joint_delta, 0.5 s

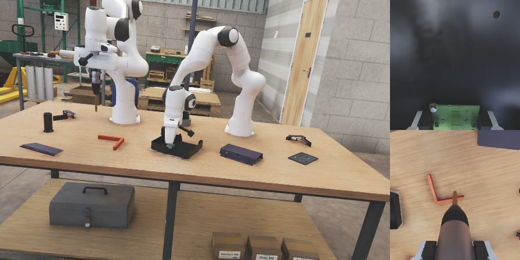R joints 18 -20 -21 139 -8 60 16, 499 -390 329, 0 0 -100, -24 -97 0, 37. L joints 63 34 -14 125 20 24 -60, 440 -37 24, 0 0 -100, 100 -4 0, 44. Camera 1781 46 527, -95 2 -30, -1 99 10

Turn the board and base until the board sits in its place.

R500499500499500501500490 L502501497501506498516490
